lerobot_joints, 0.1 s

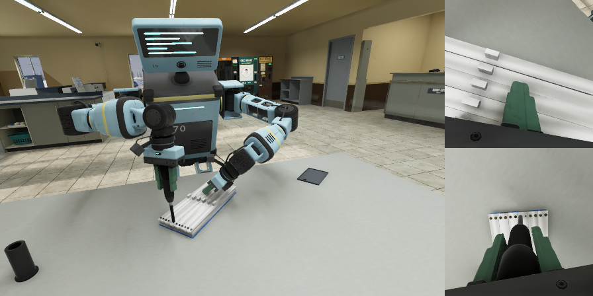R joints 122 24 -88 87 -93 92 98, 569 -110 164, 8 -3 -100, -58 -81 -2, 34. L joints 110 31 -104 93 -50 58 -87, 423 28 41, -45 -57 -69, -78 63 -2, 0. Torso joints 372. Base. Camera 1173 -84 474, -92 23 -32, 25 97 -4
{"right_j1.pos": 121.7, "right_j2.pos": 24.5, "right_j3.pos": -88.2, "right_j4.pos": 87.2, "right_j5.pos": -93.2, "right_j6.pos": 92.4, "right_j7.pos": 98.4, "right_grip.pos": 31, "left_j1.pos": 110.3, "left_j2.pos": 30.5, "left_j3.pos": -104.5, "left_j4.pos": 92.9, "left_j5.pos": -49.9, "left_j6.pos": 58.1, "left_j7.pos": -87.0, "left_grip.pos": 0, "t1.pos": 372.1, "forward.pos": 0.0, "left.pos": 0.0, "turn_left.pos": 0.0}

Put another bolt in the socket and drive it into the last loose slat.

{"right_j1.pos": 121.7, "right_j2.pos": 24.3, "right_j3.pos": -88.3, "right_j4.pos": 87.1, "right_j5.pos": -93.3, "right_j6.pos": 92.6, "right_j7.pos": 98.4, "right_grip.pos": 0, "left_j1.pos": 110.2, "left_j2.pos": 30.5, "left_j3.pos": -104.6, "left_j4.pos": 92.9, "left_j5.pos": -50.1, "left_j6.pos": 58.1, "left_j7.pos": -87.0, "left_grip.pos": 0, "t1.pos": 372.1, "forward.pos": 0.0, "left.pos": 0.0, "turn_left.pos": 0.0}
